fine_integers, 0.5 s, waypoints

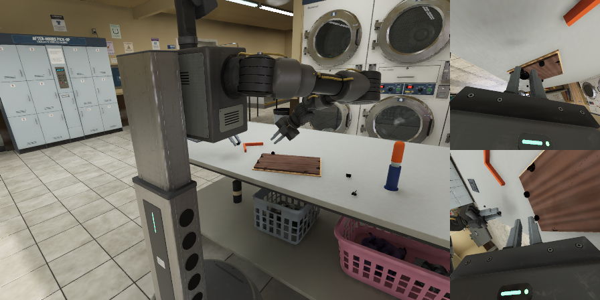R 506 -67 135, 0 69 -72, 5 -72 -69, 14. L 477 155 91, 3 -66 -75, 89 -32 31, 20. Base. Camera -520 -654 492, 70 63 -32, 66 -75 -5
50564,-6679,13506,-23737,-555,-173,1437,47735,15472,9145,21028,13086,-4620,1997,0,0,0

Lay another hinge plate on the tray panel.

49931,-3928,14407,-22610,-28,37,1437,49712,4175,10263,16691,15410,-8465,0,1,0,4
